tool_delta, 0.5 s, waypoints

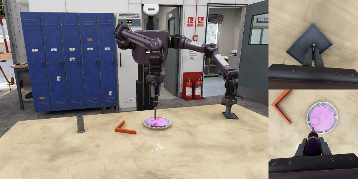R 122 295 1063, 0 100 -1, 75 0 66, 34. L 661 496 1242, 0 100 1, -86 1 -51, 7. Base. Camera 1273, 0 24 97, 100 2 0

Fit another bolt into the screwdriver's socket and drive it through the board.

R500500499500500500466 L498500501500500501493 B500500500
